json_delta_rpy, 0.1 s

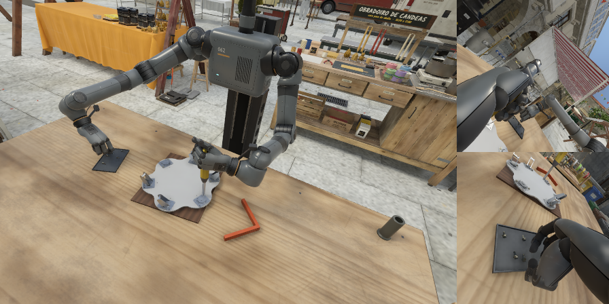R 598 -351 29, 1 3 -100, 10 99 3, 2, tips 17 33 108, 25 60 109, 6 44 75, -13 40 67. L 531 74 231, -36 -92 12, -93 35 -14, 0, tips 70 -93 79, 24 -37 70, 6 -36 69, -12 -33 65. Camera 1036 405 690, -72 -30 -63, -46 88 11

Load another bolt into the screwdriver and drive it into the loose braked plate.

{"left": {"position": {"x": -0.1, "y": 0.4, "z": -0.8}}}
